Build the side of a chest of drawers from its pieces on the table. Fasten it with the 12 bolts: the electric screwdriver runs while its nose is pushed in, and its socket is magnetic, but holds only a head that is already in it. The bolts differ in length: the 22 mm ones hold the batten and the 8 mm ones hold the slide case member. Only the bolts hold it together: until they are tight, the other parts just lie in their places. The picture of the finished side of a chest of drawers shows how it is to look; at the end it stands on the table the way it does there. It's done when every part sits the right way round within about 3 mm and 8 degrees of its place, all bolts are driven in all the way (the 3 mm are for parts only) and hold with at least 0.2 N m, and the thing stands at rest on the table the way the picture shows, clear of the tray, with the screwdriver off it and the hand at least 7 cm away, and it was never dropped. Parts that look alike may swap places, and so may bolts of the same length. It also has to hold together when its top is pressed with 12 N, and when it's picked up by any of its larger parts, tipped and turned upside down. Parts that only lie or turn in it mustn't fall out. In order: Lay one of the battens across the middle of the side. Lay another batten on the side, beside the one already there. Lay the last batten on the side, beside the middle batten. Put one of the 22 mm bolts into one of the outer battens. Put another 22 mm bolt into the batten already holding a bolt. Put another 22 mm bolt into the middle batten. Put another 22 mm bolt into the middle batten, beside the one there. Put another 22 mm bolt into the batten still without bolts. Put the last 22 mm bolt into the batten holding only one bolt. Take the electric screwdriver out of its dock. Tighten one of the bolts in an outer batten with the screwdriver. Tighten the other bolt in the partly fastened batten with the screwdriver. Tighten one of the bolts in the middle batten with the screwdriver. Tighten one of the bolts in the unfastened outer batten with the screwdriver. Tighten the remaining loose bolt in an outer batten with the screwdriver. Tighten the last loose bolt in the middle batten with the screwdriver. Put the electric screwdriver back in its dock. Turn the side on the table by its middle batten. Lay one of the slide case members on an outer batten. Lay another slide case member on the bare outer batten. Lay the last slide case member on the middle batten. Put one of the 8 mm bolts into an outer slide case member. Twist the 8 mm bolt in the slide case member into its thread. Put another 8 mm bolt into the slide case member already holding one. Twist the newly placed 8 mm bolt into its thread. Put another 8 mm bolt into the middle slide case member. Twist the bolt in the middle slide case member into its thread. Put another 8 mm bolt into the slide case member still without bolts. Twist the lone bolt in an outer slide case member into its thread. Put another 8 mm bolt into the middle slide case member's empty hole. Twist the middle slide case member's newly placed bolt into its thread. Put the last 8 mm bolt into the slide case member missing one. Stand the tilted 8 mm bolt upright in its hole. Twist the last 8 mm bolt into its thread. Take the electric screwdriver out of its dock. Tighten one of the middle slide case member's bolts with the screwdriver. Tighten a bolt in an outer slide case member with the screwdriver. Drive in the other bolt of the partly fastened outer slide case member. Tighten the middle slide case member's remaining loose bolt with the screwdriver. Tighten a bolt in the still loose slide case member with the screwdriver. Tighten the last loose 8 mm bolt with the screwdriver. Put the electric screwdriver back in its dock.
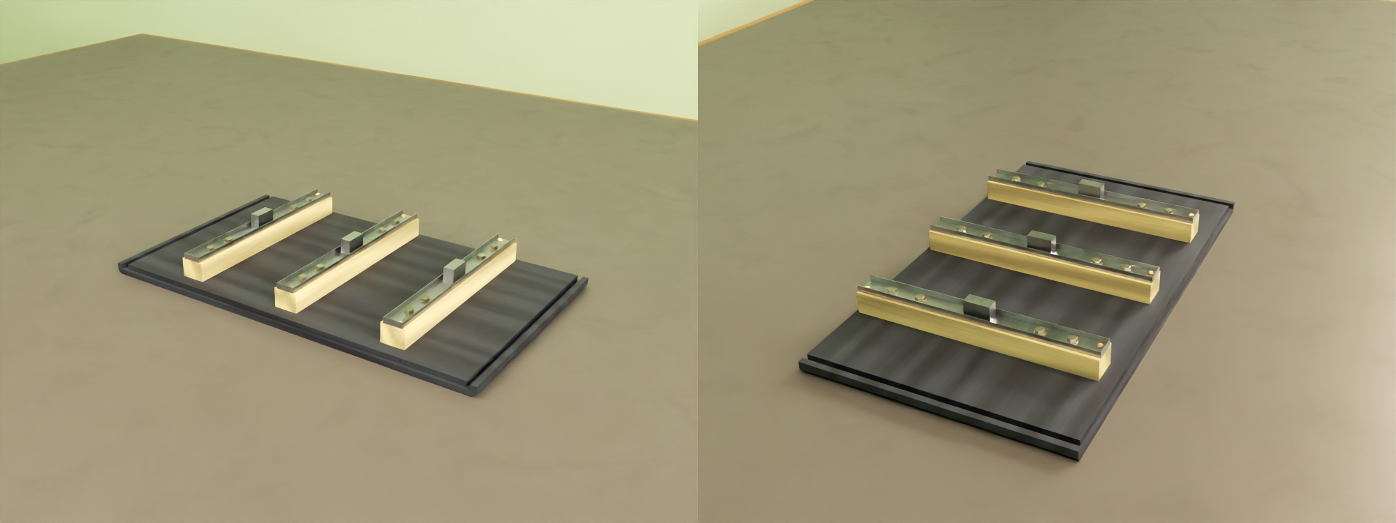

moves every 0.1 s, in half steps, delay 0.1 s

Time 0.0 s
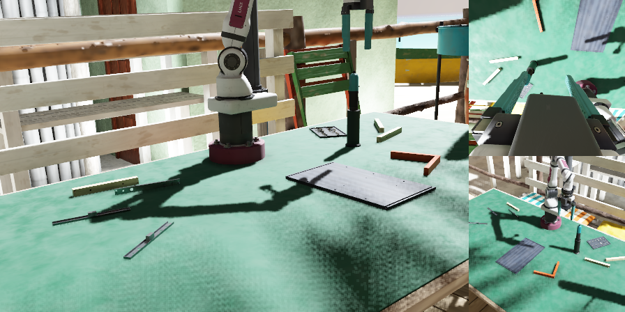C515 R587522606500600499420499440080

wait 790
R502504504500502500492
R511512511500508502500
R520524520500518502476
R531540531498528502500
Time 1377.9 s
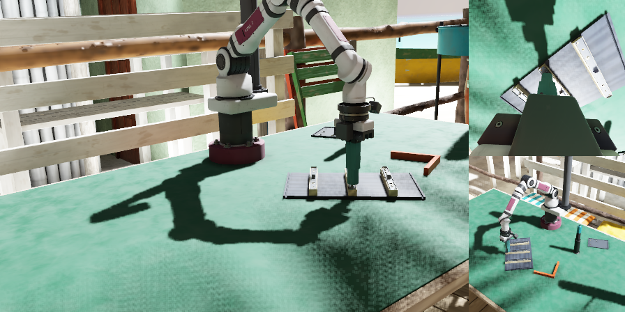C515 R564591516500600500447500585000

R500502500500608500500
R500502500500610500500
R500502500500610498500
R500502500502608498500
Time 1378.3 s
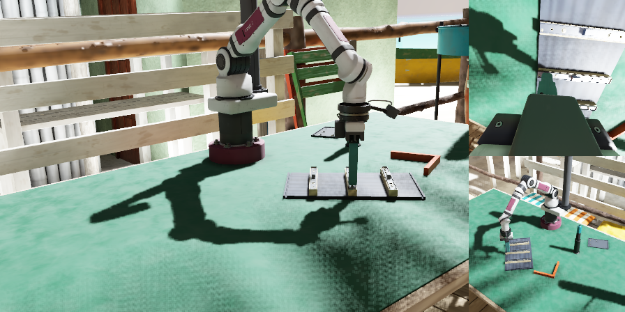C515 R564591515499600500525500597000

R498502500502592500500
R500502500500550500500
R500502500500516500500
hold
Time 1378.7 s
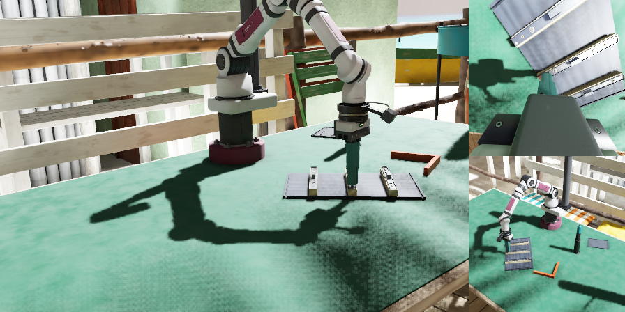C515 R564591515500600500570500571000

hold
hold
hold
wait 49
R500498500
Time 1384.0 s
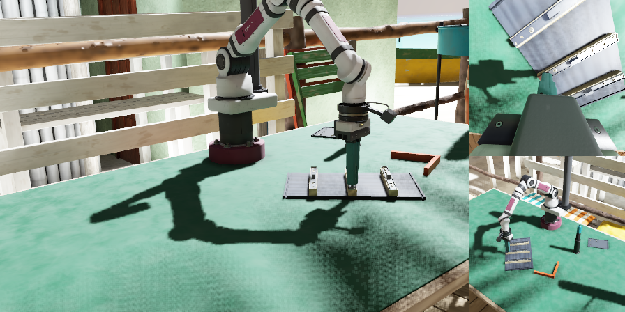C515 R564591515500600500571500570000

R500490500
R502474500500498500500
R508464503500492500514
R528468513498474498506
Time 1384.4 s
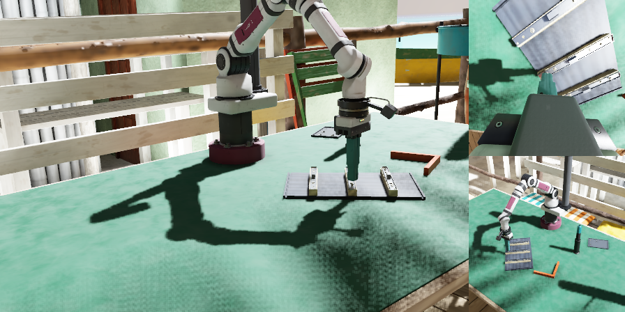C515 R564587515500600500570500571000

R551478529498454498509
R573490540498434498500
R588500549498418496496
R593504556498412496500
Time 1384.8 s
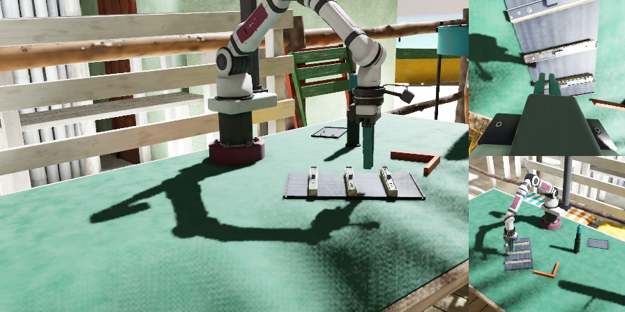C515 R574583521501600499545501589008

R593504562498410496500
R590504567497410494500
R586502569495410494500
R583502576495408494500
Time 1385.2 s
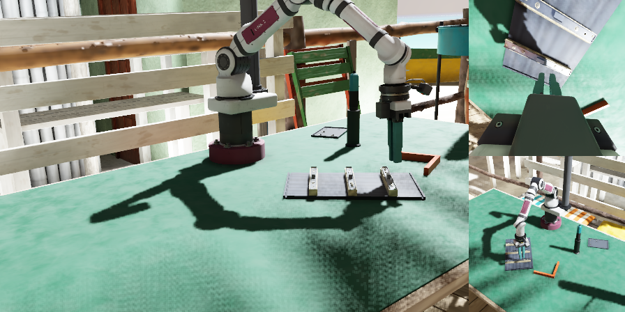C515 R596584535504600498473503596010

R577502580495406494504
R571504585495406494500
R566504589496406496500
R558502594496404496497
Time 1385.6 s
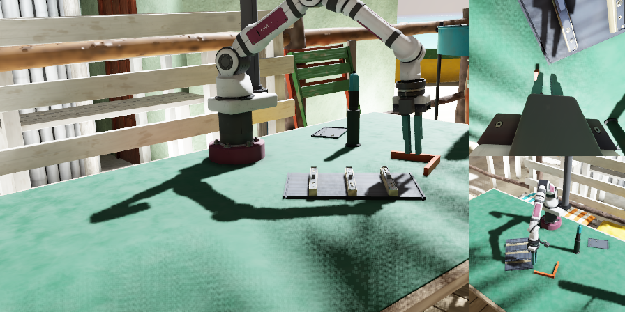C515 R612584553508600498418507557014

R553502599495404494500
R547500600493404495500
R543500600494402497500
R535500603494402497500
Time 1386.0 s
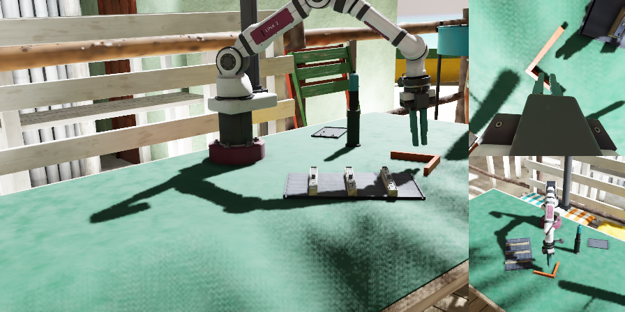C515 R623584573510599500401510489011

R528502608496402496500
R520502611496400496500
R512504609494400497500
R504504608494400497500
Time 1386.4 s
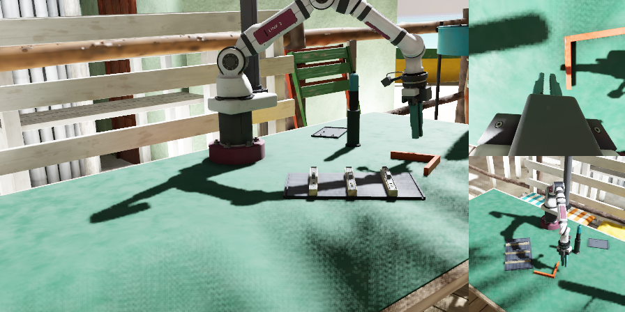C515 R628585593511599503428510432011

R496504609496402496500
R488502610496402496500
R482500611496400496500
R476498609496400498500
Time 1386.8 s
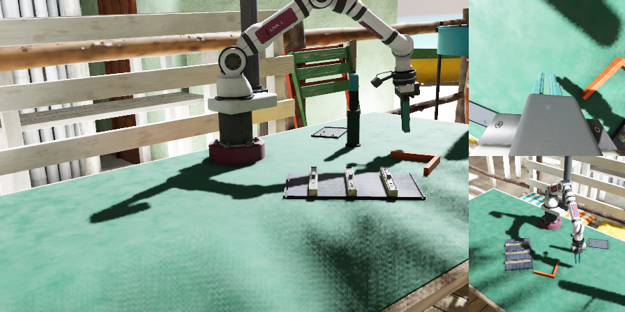C515 R627585619510599506501506400011

R471498606498400498500
R461502603498400498500
R450504600498400498500
R444504599498402498500
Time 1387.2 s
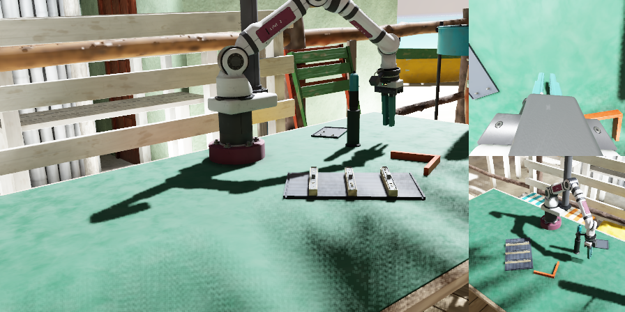C515 R619585642506599509569502427011

R440502595500402498500
R433502590500402500500
R426502582500402500500
R420504579502404502500
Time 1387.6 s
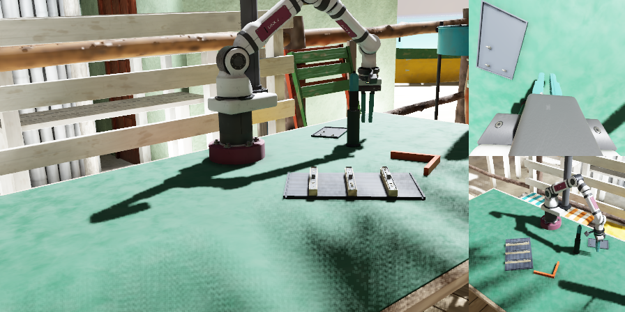C515 R606586661500600509600501491011

R418504575502404502500
R413504570502404502500
R412504562504406502500
R415506553504412504500
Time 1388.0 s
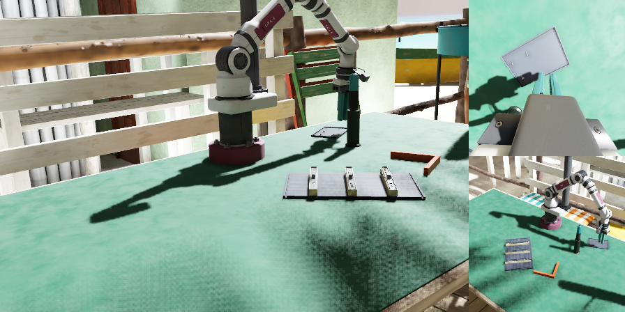C515 R588587677494600507581501558011

R426508538504422504500
R449510512504442504500
R474512487502464504500
R496518466502484502500
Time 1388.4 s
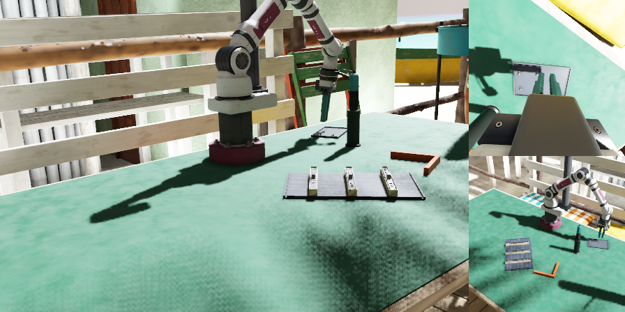C515 R576588683489599505545500589011

R508526459
R509530473
R505528489
R504518498
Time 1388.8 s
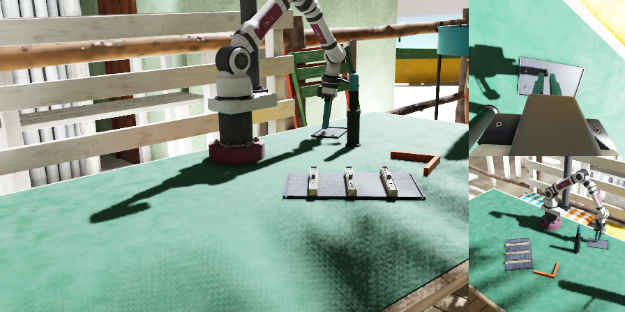C515 R576594676488599506539499592011

hold
hold
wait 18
R500506500500496500500
R500508500
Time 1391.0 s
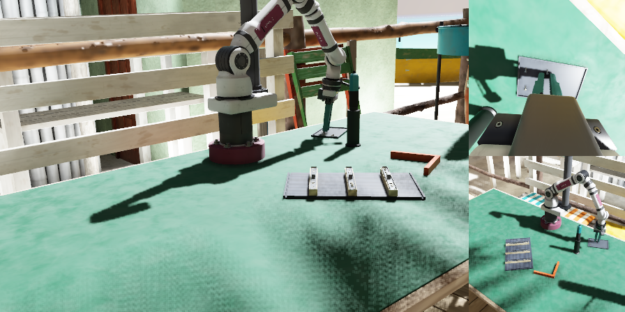C515 R577595676488599506539499592011

R500508500
R500506500
hold
hold
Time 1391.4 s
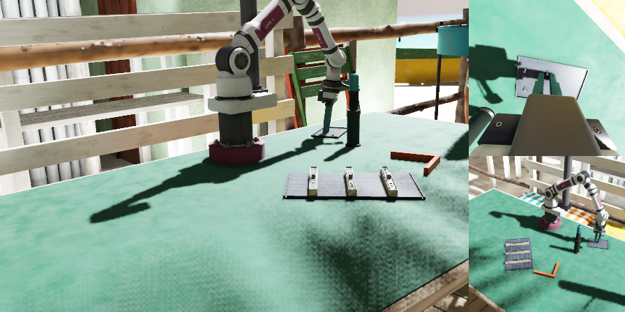C515 R577597676488599505537500593011

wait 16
R500500502500500500489
hold
hold
hold
